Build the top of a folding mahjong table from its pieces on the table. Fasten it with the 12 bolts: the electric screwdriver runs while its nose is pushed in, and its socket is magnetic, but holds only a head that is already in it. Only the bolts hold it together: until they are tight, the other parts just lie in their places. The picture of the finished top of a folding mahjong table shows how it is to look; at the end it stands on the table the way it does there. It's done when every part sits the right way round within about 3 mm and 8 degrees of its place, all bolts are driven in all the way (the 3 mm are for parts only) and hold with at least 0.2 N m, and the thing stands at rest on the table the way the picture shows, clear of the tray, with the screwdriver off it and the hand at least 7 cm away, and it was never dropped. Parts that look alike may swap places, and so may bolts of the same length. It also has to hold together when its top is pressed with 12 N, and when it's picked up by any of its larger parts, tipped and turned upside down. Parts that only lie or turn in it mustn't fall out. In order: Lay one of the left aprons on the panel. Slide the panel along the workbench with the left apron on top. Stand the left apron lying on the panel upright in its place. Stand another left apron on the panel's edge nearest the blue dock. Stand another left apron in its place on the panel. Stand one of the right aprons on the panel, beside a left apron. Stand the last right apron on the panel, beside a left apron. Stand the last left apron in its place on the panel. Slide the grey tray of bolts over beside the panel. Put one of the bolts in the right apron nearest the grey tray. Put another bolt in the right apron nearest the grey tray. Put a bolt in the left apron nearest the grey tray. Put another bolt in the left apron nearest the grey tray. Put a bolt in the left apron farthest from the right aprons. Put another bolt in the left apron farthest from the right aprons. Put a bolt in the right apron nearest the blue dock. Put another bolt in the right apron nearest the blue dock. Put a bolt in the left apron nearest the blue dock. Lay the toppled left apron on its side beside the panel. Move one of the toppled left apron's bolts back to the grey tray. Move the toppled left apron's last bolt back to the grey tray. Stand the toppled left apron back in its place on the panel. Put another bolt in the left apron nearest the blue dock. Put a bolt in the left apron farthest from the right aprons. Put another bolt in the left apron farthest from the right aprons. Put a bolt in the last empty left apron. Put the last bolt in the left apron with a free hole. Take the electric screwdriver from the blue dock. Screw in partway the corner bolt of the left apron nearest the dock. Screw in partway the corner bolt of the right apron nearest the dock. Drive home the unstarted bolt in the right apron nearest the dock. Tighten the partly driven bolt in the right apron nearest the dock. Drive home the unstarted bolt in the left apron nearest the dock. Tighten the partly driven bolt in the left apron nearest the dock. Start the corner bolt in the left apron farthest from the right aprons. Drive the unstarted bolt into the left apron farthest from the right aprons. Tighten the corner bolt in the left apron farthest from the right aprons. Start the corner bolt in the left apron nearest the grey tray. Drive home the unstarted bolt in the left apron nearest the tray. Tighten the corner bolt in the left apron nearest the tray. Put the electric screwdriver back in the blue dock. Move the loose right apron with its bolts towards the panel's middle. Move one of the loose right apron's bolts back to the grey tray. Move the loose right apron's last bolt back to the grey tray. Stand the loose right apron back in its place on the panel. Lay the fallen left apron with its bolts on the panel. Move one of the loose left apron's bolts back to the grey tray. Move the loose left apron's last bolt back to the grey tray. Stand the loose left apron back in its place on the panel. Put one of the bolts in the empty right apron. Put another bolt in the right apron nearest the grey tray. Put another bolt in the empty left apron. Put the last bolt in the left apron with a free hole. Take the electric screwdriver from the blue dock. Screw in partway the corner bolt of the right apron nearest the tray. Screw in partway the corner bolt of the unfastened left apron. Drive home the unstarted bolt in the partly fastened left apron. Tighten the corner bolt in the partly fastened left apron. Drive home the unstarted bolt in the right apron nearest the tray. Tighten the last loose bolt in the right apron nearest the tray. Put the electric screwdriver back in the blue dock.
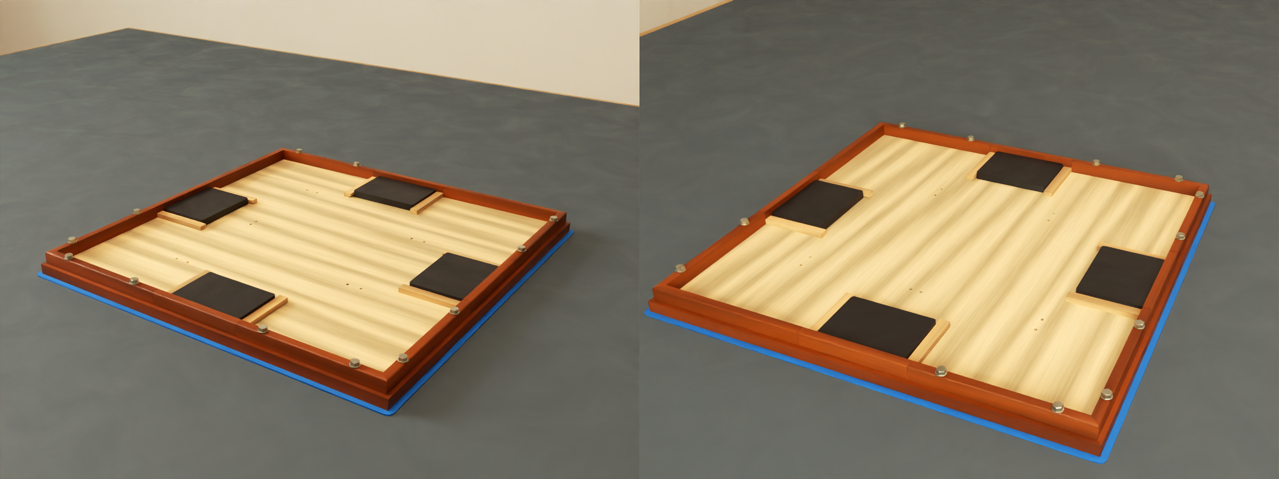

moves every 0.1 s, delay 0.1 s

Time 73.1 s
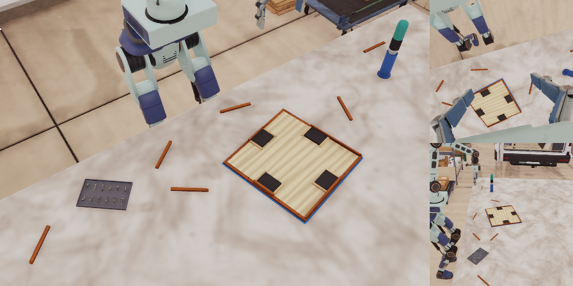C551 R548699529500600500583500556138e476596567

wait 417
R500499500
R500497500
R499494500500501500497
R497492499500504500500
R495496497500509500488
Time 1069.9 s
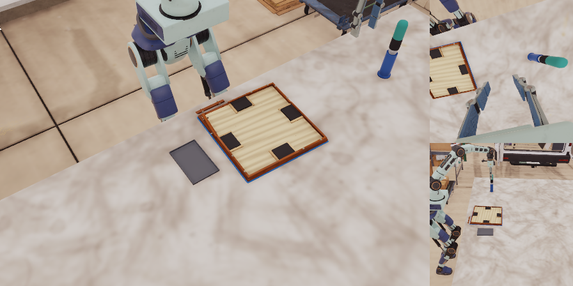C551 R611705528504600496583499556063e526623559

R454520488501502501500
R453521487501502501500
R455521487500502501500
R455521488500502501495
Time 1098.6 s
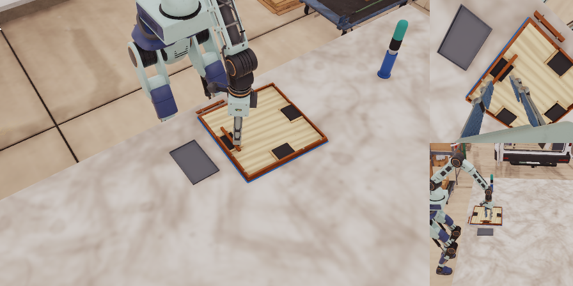C551 R517759468500600500495500600045e483626518

R506501497500468500500
R504504497500471500500
R503507497500479500500
R502510498500487500500
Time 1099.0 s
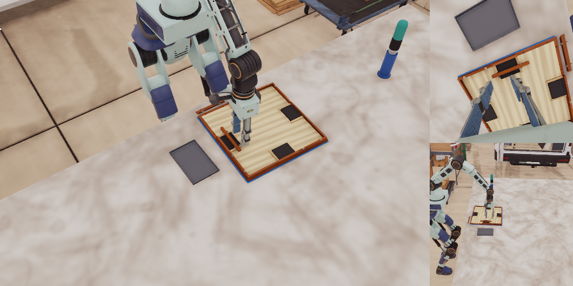C551 R519761467500600501454499589049e481628515

R502510500500493499500
R501507500500498499504
R500504501500500500500
hold
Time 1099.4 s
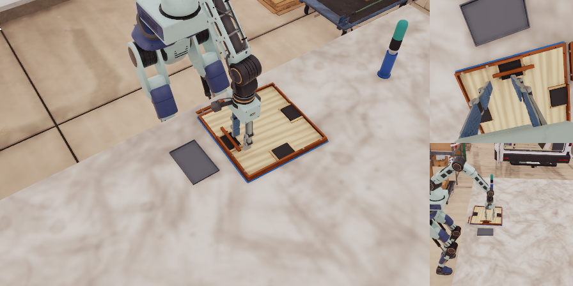C551 R519764466500600501448499586053e481630514

R500500500
hold
R500500500500500500497
R500500500
hold
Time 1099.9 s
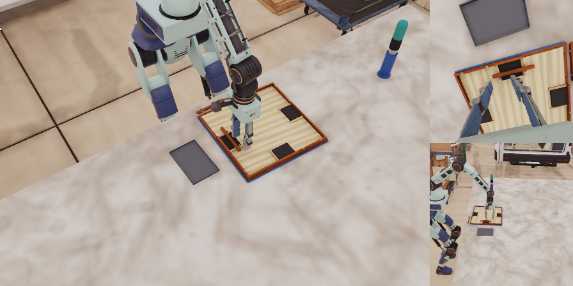C551 R519764466500600501448499586050e481631514

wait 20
R500500500500500500489
hold
R501500500
hold
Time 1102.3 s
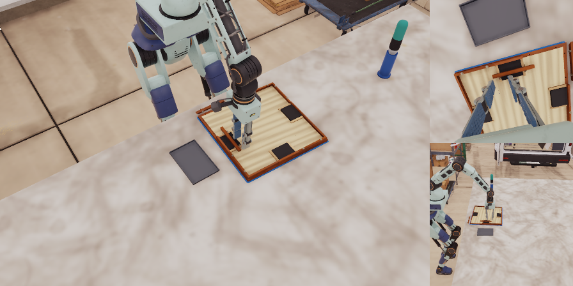C551 R519764466500600501448499586038e481631514

R501500501500500500478
R501501501
R501502501500500500484
R501505500
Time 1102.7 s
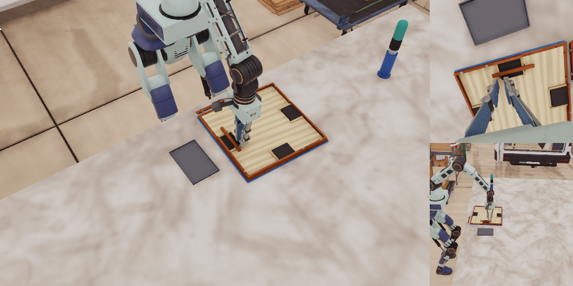C551 R520764467500600501448499586013e481631514

R501507500
R500507500
R499506500
R498505500
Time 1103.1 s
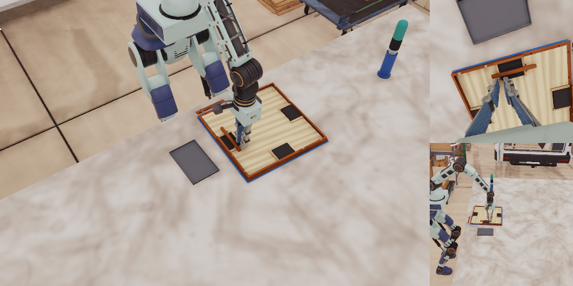C551 R520767467500600501448499586013e482632512

hold
R499501499
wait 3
R499501500
hold
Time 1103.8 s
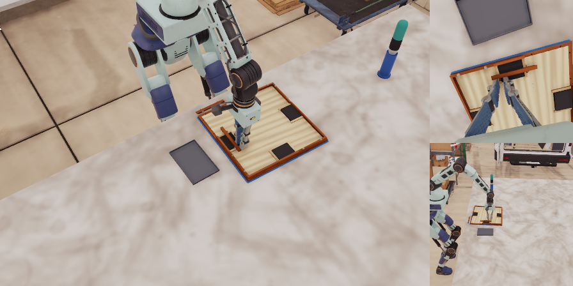C551 R520768467500600501448499586013e482633512

R499501500500500500487
hold
hold
hold
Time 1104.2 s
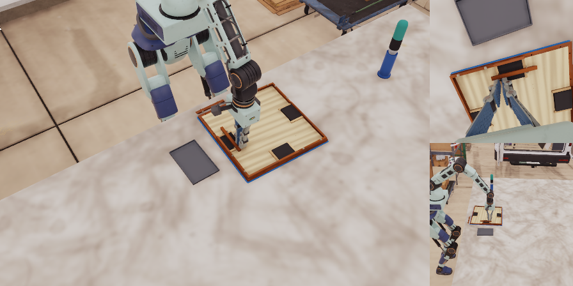C551 R519768467500600501449499586006e482633512

hold
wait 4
R501500500
R502500501
R503500501
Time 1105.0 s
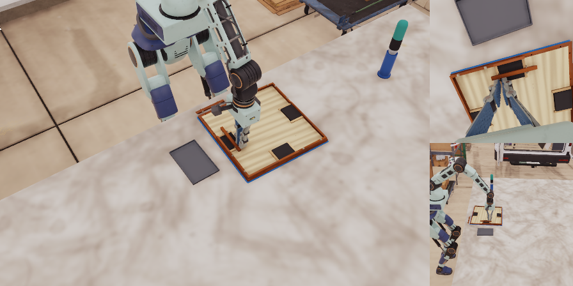C551 R520768467500600501448499586006e482633512

R504500502
R505500503
R505500503
R505500503
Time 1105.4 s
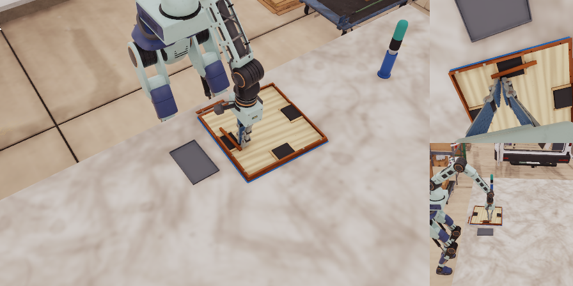C551 R521768468500600501448499586006e483633512

R505500503
R505500503
R504500502
R503500501
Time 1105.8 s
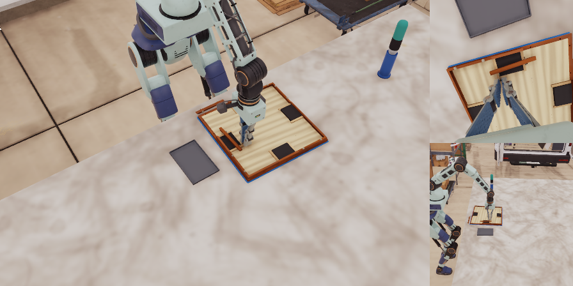C551 R524768469500600501448499586006e484633513

hold
hold
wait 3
R500498500
R499496500
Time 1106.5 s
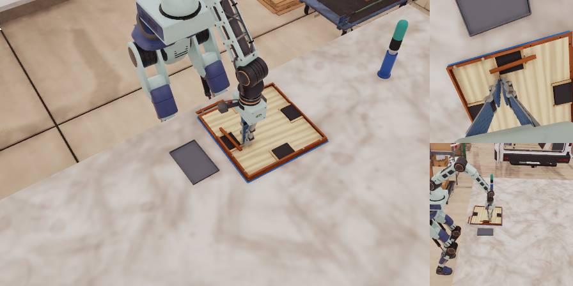C551 R524768469500600501448499586006e485632513

R498492500
R496490499
R490490497
R483492494
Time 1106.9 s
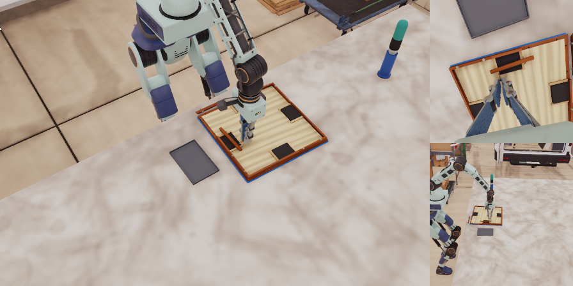C551 R523764469500600501448499586006e483630514

R476496491500499500500
R472499489
R469500488500499500500
R468500488500499500500
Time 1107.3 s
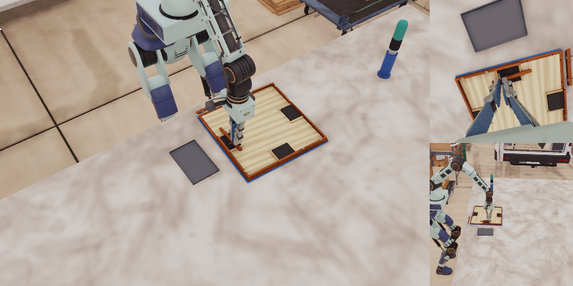C551 R514763465500600501448499585006e477629514

R468500488
R468500488500499501500
R468501489
R468501489500499500500
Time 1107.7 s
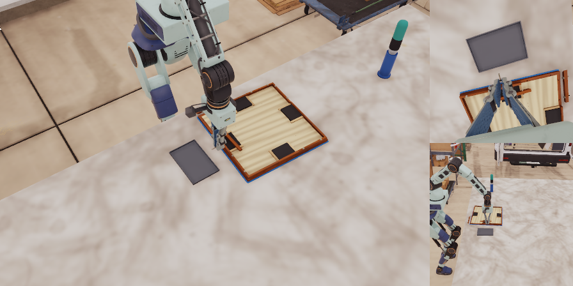C551 R500763460500600501446499584006e469630513

R472502490499498500500
R476504491
R485508494
R491512496
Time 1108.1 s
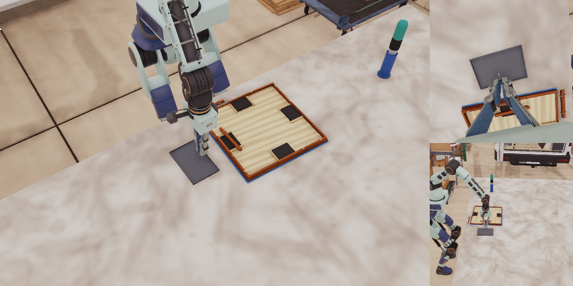C551 R487764455500600500445500583006e461632511

R496514499
R499512500
R501509500500500500500
R501506500
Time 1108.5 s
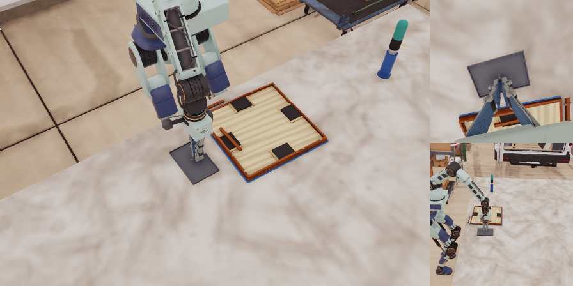C551 R485770455500600500445500583006e461635509

R500503500
R500501500
R500501500
hold
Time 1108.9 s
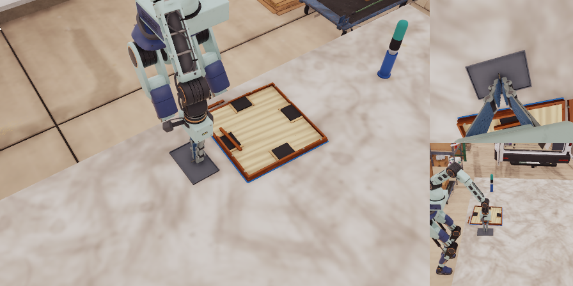C551 R485771455500600500445500583006e462636509

hold
hold
R500500500500500500515
R500500500500500500505
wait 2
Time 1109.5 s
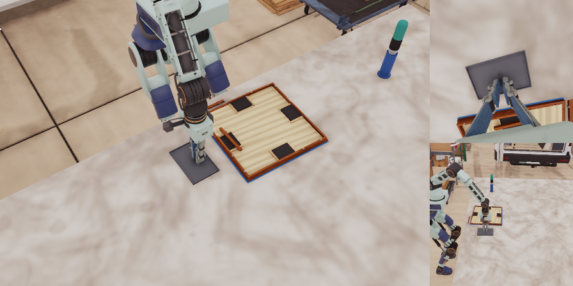C551 R485771455500600500445500583012e462636509

hold
R500500500
R500498500500500500506
R500495500
R500492500500500500523
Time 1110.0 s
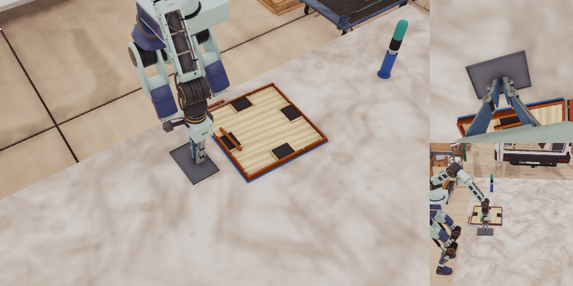C551 R485770455500600500445500583017e461635509

R500488500
R500486500500500500535
R500486500
R500487500501500500519
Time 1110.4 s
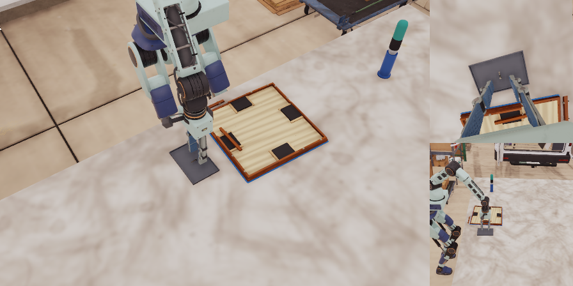C551 R485765455500600500445500583058e461632512

R500490500
R500493499
R500496500
hold
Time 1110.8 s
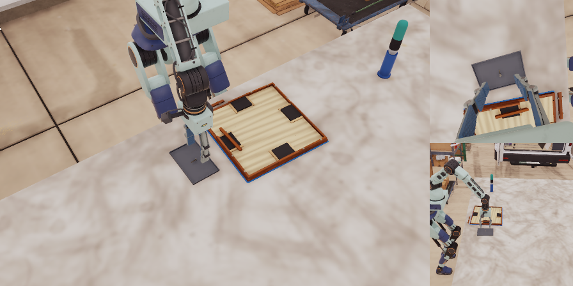C551 R485761455500600501445499583070e461630513

hold
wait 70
R500499500
R500497500
R501493501
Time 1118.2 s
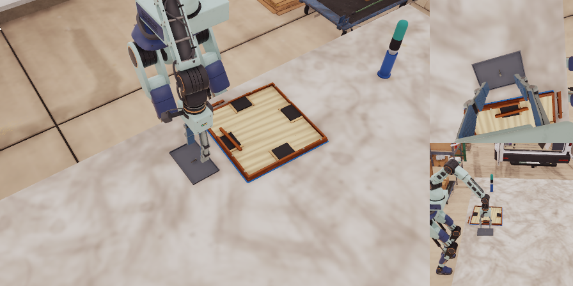C551 R485761455500600501445499583070e461630513

R503488503
R507486508500500500496
R513487515500501500500
R521491522500501500495
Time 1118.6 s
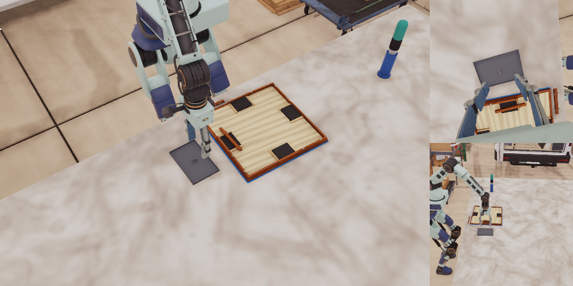C551 R487756456500600501445499583066e461627516

R528496528500501500500
R532501532500502500495
R532505533
R530509531501502500497
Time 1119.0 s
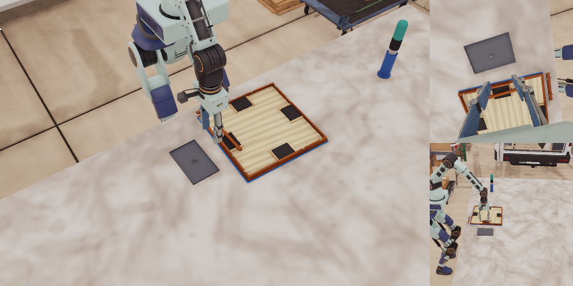C551 R498754468500600500447500585054e467621521

R527513528
R521516521
R513517514
R506514507500501500500
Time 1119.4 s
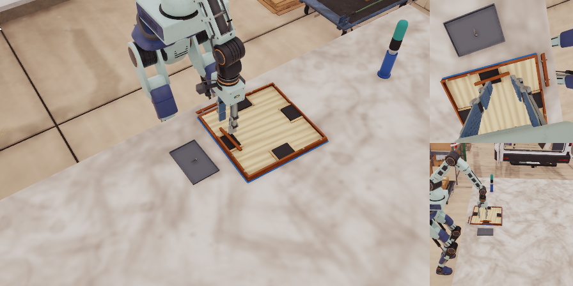C551 R509759480500600501448499585051e476620522

R502509502
R500505500500500499503
hold
hold
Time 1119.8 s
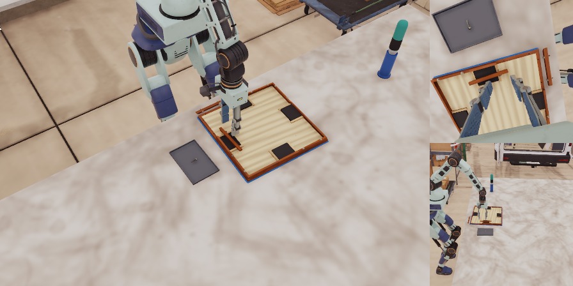C551 R511764482500600501449499586052e478622521

R500499500500500500496
hold
hold
hold
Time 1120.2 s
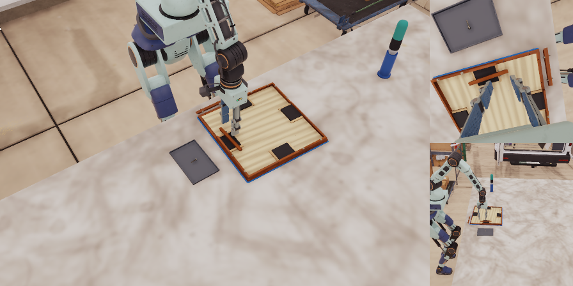C551 R511764482500600501449500586050e477622521

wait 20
R500500500500500500489
R500500500500499500500
R500500500500498500471
R499501501500496500500
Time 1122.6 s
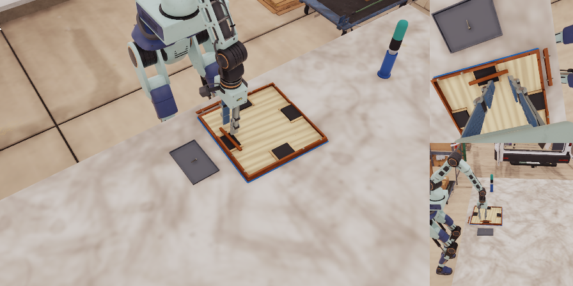C551 R511764482500600501448500585036e477622520

R499501501500494500484
R499503500500495500500
R500505500
R500507500
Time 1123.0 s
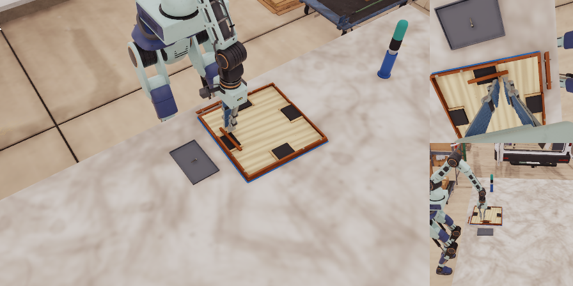C551 R510765482500600501442500582013e477623520

R500507500
R499506500
R499504499500500500503
R499502499
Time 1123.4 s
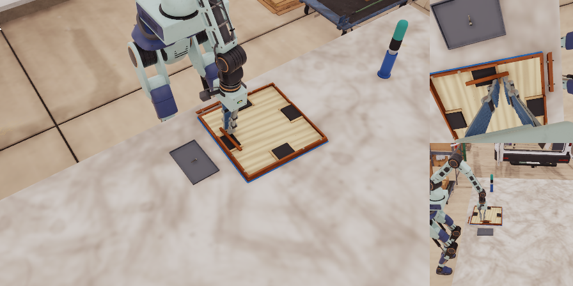C551 R510767482500600501442499582013e478624518

R499501499500500500497
hold
hold
hold
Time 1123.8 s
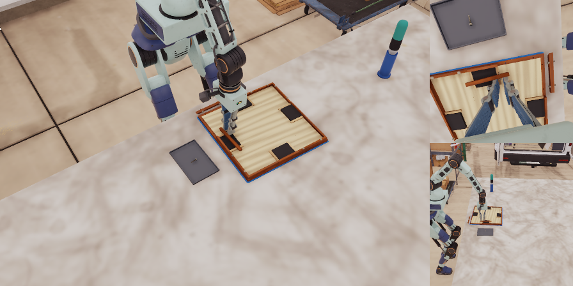C551 R510768481500600501442500582011e477625518

hold
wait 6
R499501500500500500488
hold
hold
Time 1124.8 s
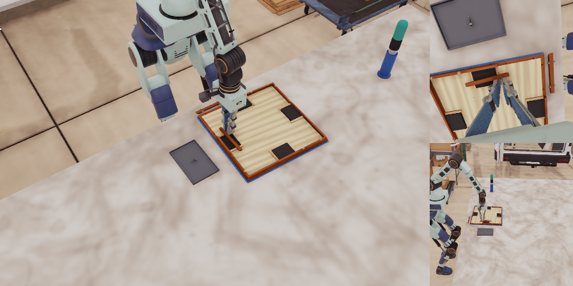C551 R510768481500600501442500582007e477625518

R500500500
hold
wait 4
R501500500
hold
